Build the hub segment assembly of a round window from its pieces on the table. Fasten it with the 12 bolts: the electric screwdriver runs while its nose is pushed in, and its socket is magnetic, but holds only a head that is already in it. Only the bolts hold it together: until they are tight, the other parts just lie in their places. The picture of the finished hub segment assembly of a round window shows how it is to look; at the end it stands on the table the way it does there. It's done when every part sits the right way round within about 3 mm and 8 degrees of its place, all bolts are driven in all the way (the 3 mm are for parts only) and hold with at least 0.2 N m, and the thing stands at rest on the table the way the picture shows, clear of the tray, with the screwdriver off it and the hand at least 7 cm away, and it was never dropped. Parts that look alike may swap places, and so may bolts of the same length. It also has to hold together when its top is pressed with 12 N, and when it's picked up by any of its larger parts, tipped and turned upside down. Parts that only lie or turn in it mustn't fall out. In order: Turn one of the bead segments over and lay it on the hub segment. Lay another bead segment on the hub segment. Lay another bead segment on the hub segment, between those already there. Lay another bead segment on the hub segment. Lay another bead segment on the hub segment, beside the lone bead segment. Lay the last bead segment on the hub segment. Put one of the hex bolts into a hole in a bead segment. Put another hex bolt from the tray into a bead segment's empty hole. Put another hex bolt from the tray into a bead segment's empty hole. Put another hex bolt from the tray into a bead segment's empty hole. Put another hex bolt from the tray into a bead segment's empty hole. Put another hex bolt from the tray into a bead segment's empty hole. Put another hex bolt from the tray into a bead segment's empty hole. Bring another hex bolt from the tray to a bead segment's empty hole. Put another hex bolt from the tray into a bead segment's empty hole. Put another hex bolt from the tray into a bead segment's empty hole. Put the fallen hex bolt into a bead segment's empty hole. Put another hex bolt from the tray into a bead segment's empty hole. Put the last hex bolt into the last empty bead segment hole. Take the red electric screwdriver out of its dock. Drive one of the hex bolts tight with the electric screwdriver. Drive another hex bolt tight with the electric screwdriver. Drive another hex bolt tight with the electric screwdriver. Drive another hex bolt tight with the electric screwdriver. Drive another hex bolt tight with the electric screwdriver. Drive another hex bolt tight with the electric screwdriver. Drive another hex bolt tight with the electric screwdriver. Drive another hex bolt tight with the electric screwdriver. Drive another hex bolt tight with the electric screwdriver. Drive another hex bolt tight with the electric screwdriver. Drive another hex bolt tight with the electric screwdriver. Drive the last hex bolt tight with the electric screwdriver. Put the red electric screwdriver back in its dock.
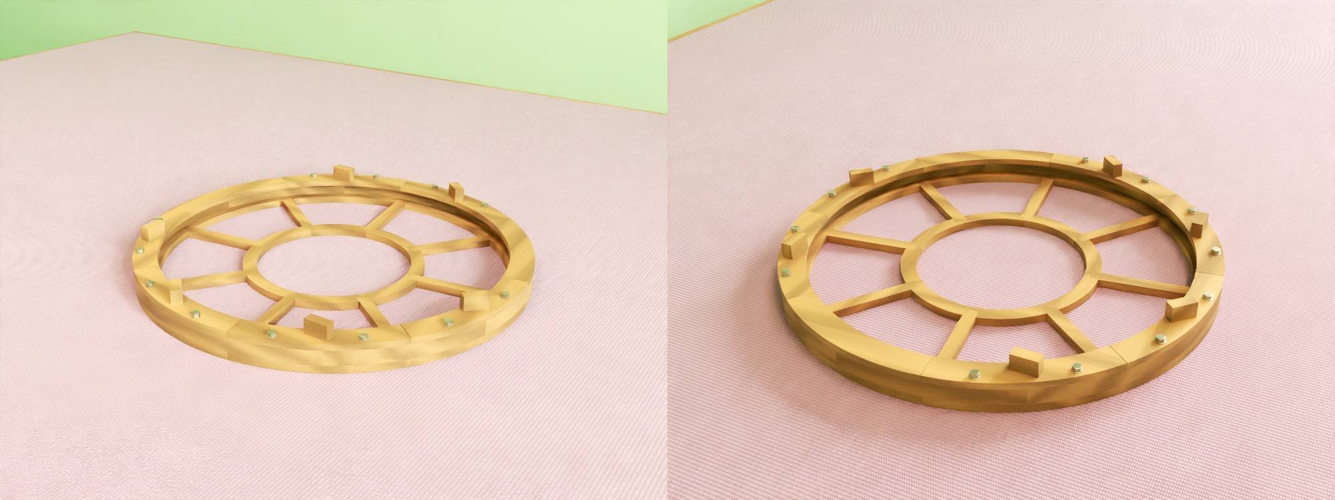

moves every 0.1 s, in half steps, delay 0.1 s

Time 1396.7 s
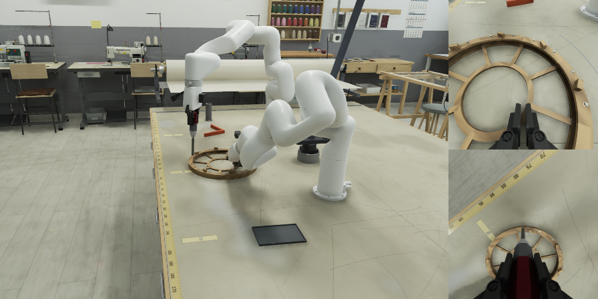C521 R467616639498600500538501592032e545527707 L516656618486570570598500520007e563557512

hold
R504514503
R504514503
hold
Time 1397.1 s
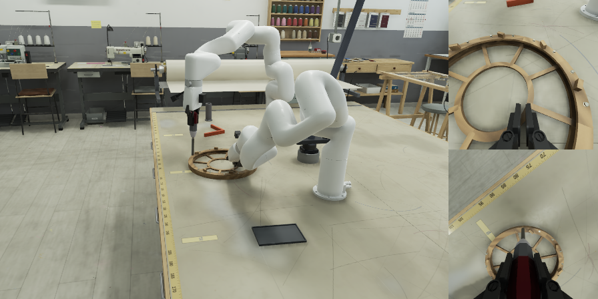C521 R467616639498600500538500592032e545527707 L516656618486570570598500520007e563557512

hold
hold
R503514504
hold
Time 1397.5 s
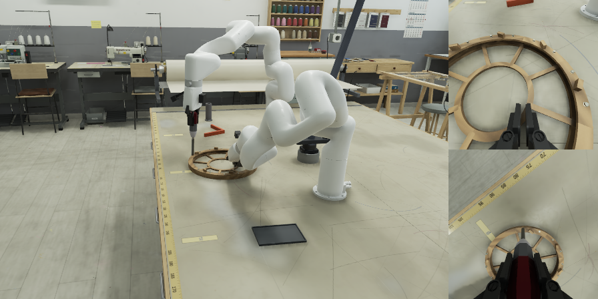C521 R467617639498600500538501592032e545527707 L516656618486570570598500520007e563557512

hold
R504514503
hold
hold
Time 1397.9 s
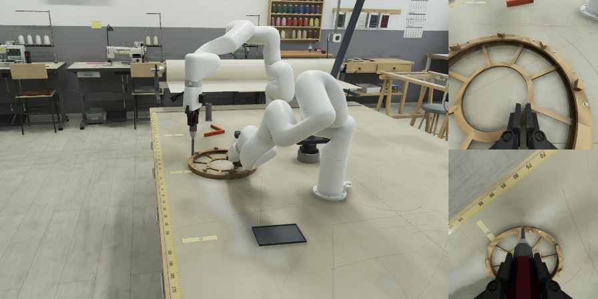C521 R467617639498600500538500592032e545527707 L516656618486570570598500520007e563557512

R503514504
hold
hold
R504514503
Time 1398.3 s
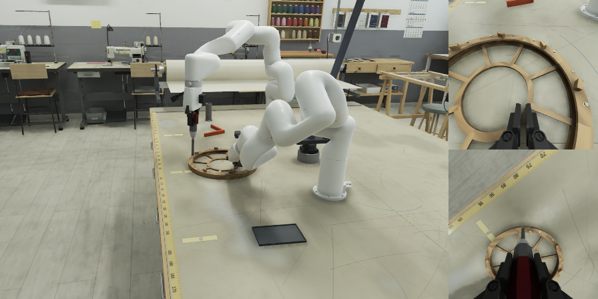C521 R467617639498600500538501592032e545527707 L516656618486570570598500520007e563557512

hold
R504516503
hold
R503514504
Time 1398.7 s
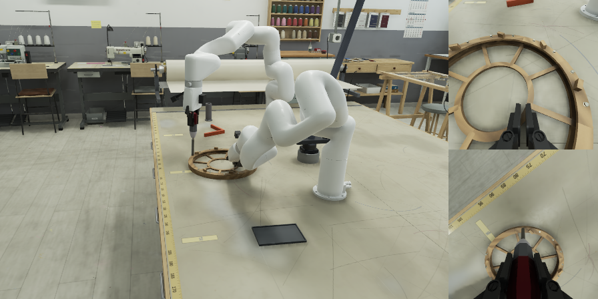C521 R467617639498600501538500592032e545527707 L516656618486570570598500520007e563557512

hold
hold
hold
hold
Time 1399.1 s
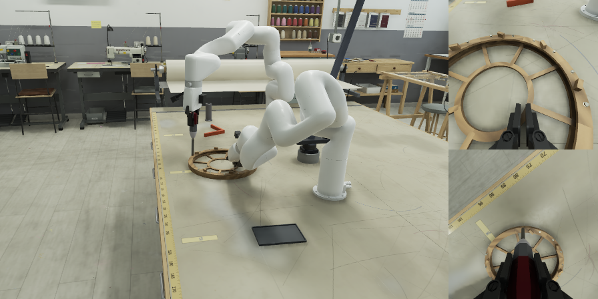C521 R467617639498600500538501593032e545527707 L516656618486570570598500520007e563557512

hold
hold
Re503502490
hold
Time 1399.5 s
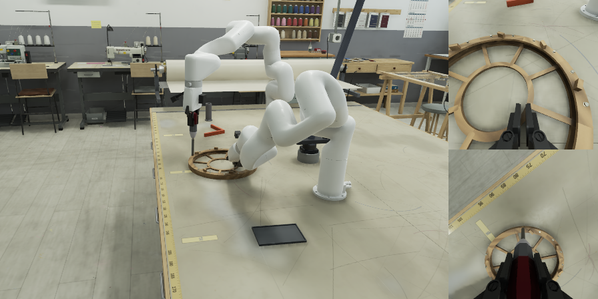C521 R467617639498600500538501592032e545527707 L516656618486570570598500520007e563557512

hold
hold
R503514504
hold
hold
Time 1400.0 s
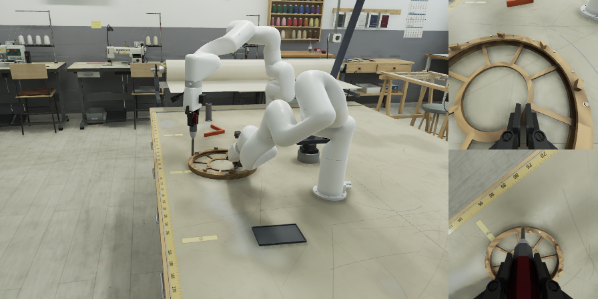C521 R467617639498600500538500593032e546527706 L516656618486570570598500520007e563557512

hold
hold
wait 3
R504510503
R502504502
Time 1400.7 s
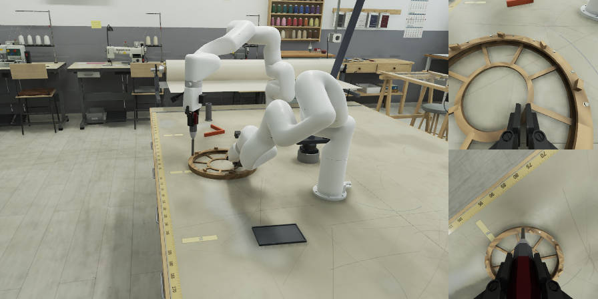C521 R467617639498600500538501593032e546527706 L516656618486570570598500520007e563557512

R500498500
R498490498
R499476496
R503464480
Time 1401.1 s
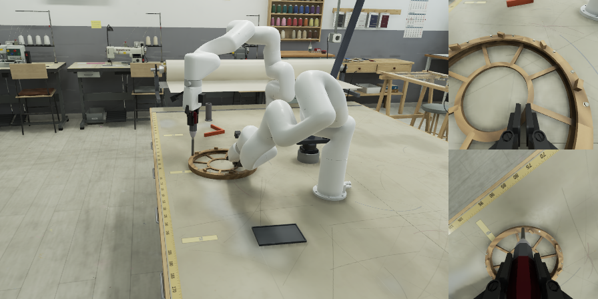C521 R467616638498600501538500592032e546527706 L516656618486570570598500520007e563557512

R508462455
R514480437
R513488431
R509486431
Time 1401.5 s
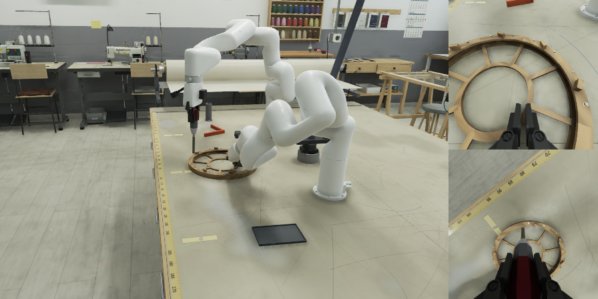C521 R469611630499600502538499592032e544528703 L516656618486570570598500520007e563557512

R515492431
R516498438
R519498436
R521500436
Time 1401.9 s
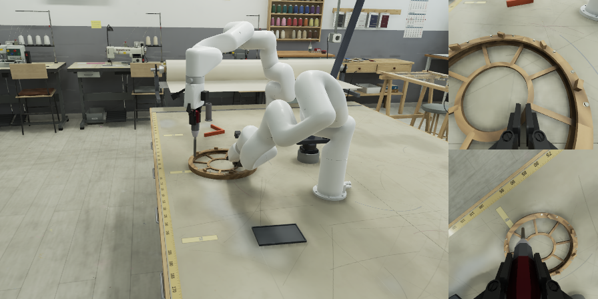C521 R471609616499600501538499592032e540532696 L516656618486570570598500520007e563557512

R521502436
R518504442
R514506453
R508506469
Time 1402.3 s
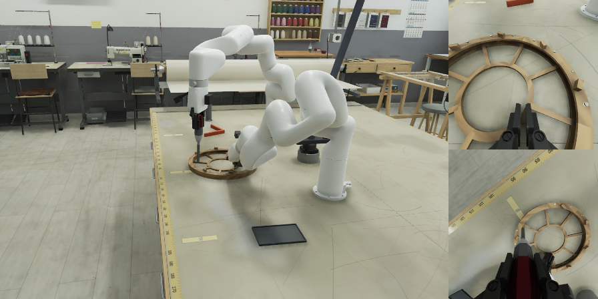C521 R476610603499600502538499592032e537537689 L516656618486570570598500520007e563557512

R507506479
R504504488
R503500494
hold
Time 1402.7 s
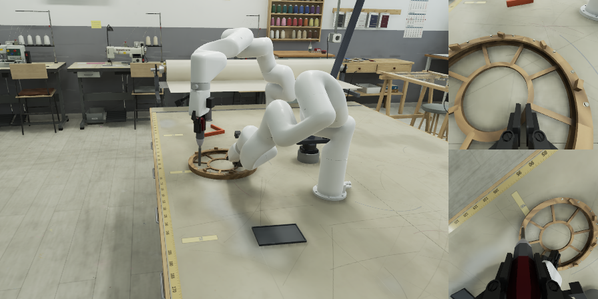C521 R477611598498600501538499592032e536540686 L516656618486570570598500520007e563557512

R500500500
hold
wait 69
R500500500
R498504502
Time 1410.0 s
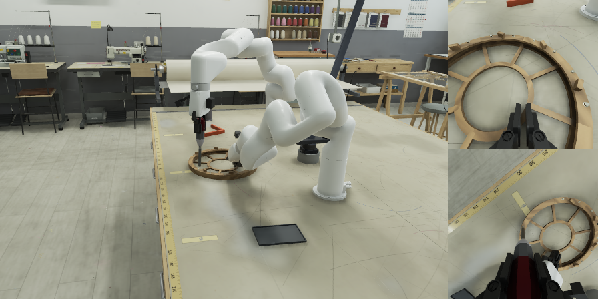C521 R477612598498600501538499592032e536540686 L516656618486570570598500520007e563557512

R496510501
R494512501
R496510501
R498508502
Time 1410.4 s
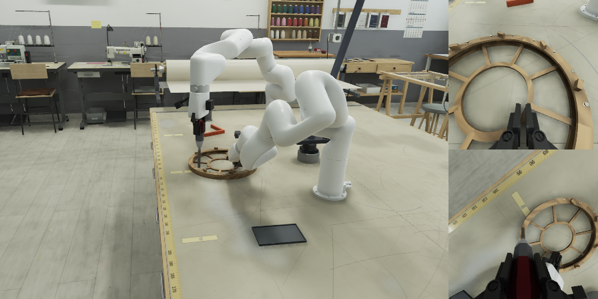C521 R476614598499600501538499592032e536540686 L516656618486570570598500520007e563557512

R500508500
R502512502
R504512503
R503512504
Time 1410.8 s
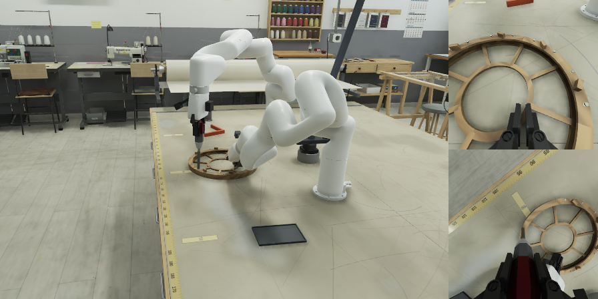C521 R476615598498600501538500592032e536540686 L516656618486570570598500520007e563557512

R503512504
R503514504
R504514503
R504516503
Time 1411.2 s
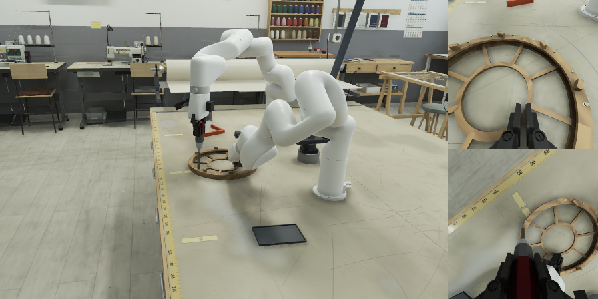C521 R476615598498600500538501592032e536540686 L516656618486570570598500520007e563557512

R502514502
hold
R501514504
R503514504
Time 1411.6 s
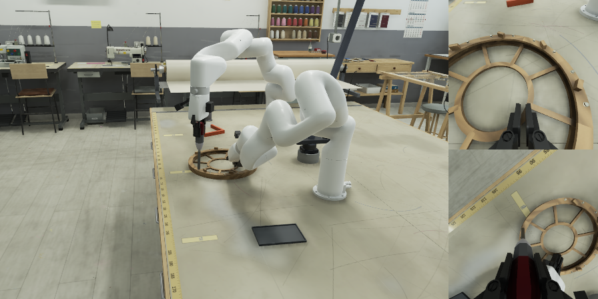C521 R476616598498600501538500592032e536540686 L516656618486570570598500520007e563557512

R503516504
hold
hold
hold
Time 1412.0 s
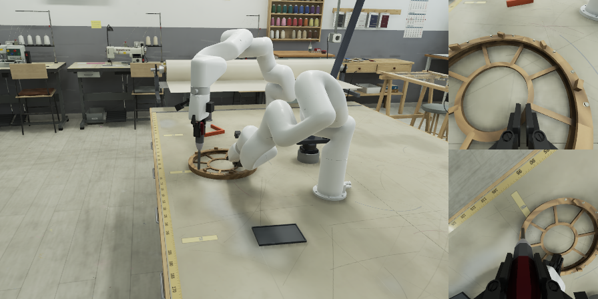C521 R477616598498600500538501592032e536540687 L516656618486570570598500520007e563557512

R503516504
hold
R503516504
hold
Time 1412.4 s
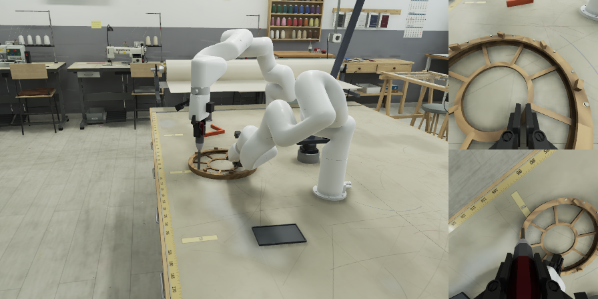C521 R477616598498600500538501592032e536539687 L516656618486570570598500520007e563557512

R503518504
hold
hold
hold
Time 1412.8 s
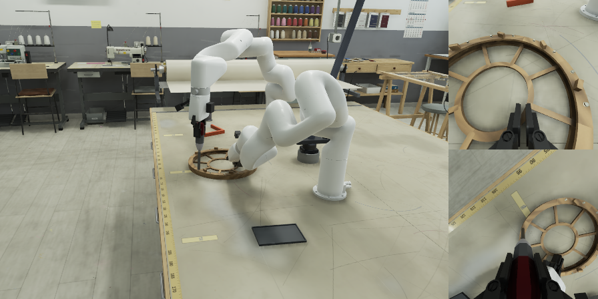C521 R477616599498600500538501592032e536539687 L516656618486570570598500520007e563557512

hold
hold
hold
R504518503
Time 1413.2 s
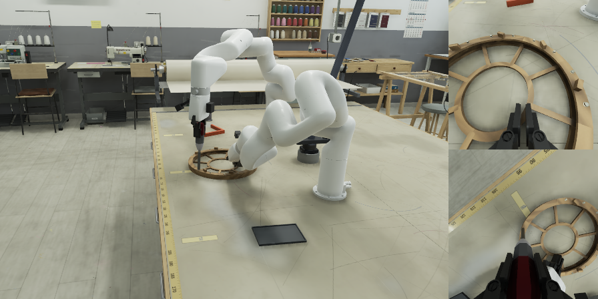C521 R477616599498600500538501592032e536539687 L516656618486570570598500520007e563557512

hold
hold
R503516504
hold
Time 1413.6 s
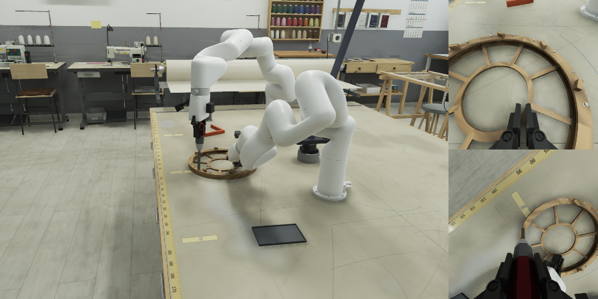C521 R477617598498600500538501592032e536539687 L516656618486570570598500520007e563557512

hold
R503518504
hold
hold
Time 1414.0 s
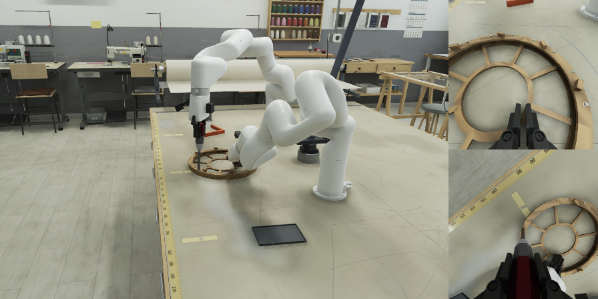C521 R477617598498600500538501592032e536539687 L516656618486570570598500520007e563557512

hold
hold
hold
hold
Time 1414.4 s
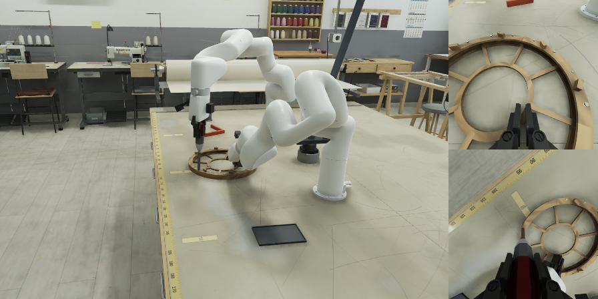C521 R477617598498600500538501592032e536539687 L516656618486570570598500520007e563557512

hold
hold
hold
hold
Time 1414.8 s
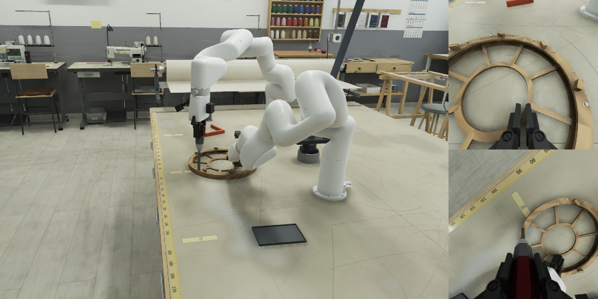C521 R477617598498600500538501592032e536539687 L516656618486570570598500520007e563557512

hold
Re514502484
R503518504
hold
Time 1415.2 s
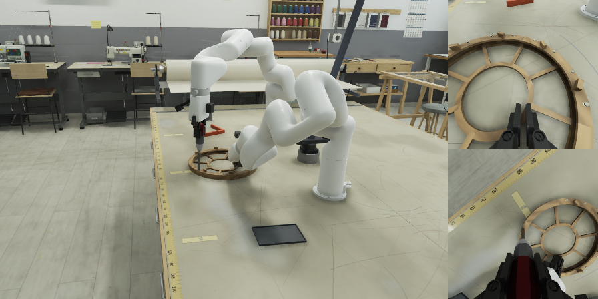C521 R476617599498600500537501593032e538539686 L516656618486570570598500520007e563557512

hold
hold
hold
hold
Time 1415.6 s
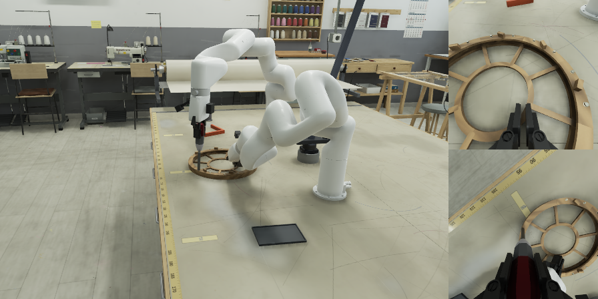C521 R477617598498600500538501592032e538539685 L516656618486570570598500520007e563557512

hold
hold
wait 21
R502514502
R502510502
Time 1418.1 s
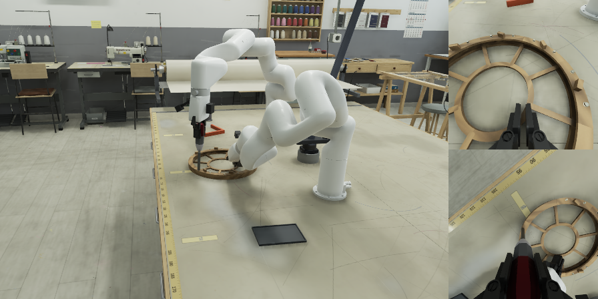C521 R477617598498600500538501592032e539539685 L516656618486570570598500520007e563557512

R500504500
R500498500
R500490498
R502476498
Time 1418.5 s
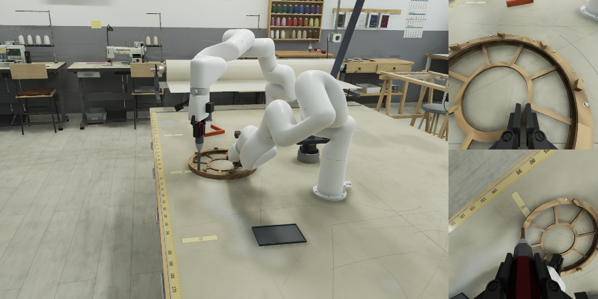C521 R476616598498600501538500592032e538540684 L516656618486570570598500520007e563557512

R513462490
R527452479
R544470474
R548486472
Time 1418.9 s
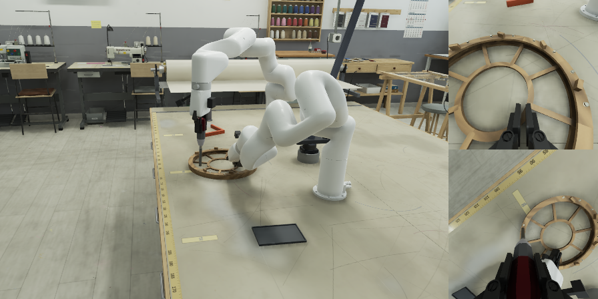C521 R479610596498600501538500592032e539539684 L516656618486570570598500520007e563557512

R542498473
R537506477
R524510487
R513508494
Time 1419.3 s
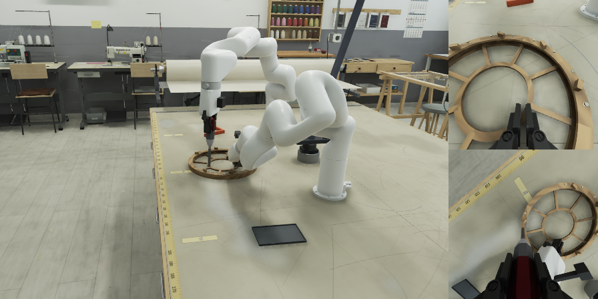C521 R488609591498600501538499592032e542539683 L516656618486570570598500520007e563557512

R502504498
hold
R500500500
R500500500
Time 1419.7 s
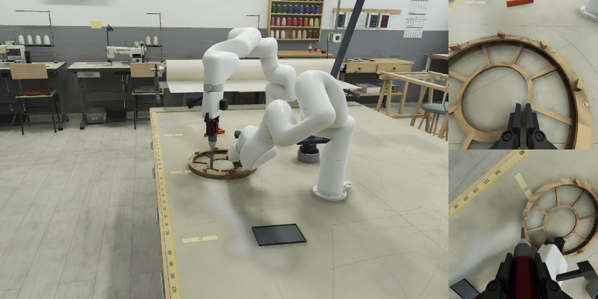C521 R490611590498600501538499592032e542539682 L516656618486570570598500520007e563557512

hold
hold
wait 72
R498504502
R494508501
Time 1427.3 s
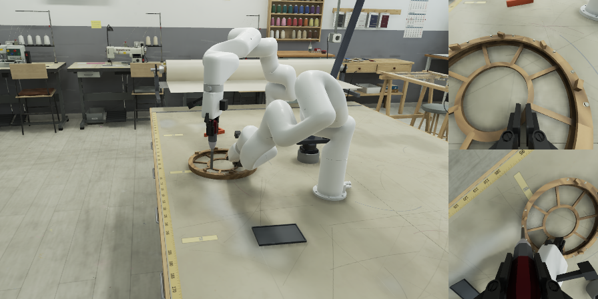C521 R490611590498600501538499592032e542539682 L516656618486570570598500520007e563557512

R494510503
R494510501
R498510500
R500512500
